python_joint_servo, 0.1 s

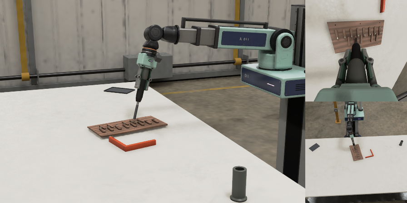R joints 4 95 62 62 12 -78 75, 700 7 168, 30 19 -93, 93 15 33, 29. Torso joints 600. Base. Camera 1272 1816 601, -31 -91 -26, -95 33 -1
arm.servo_j([0.062, 1.657, 0.062, 0.062, 0.216, -1.361, 1.317])
arm.gripper.move(0.029)
torso.move(0.600)
base.move(0.000, 0.000, 0.000)

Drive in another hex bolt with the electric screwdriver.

arm.servo_j([0.047, 1.671, 0.107, 0.107, 0.203, -1.588, 1.357])
arm.gripper.move(0.000)
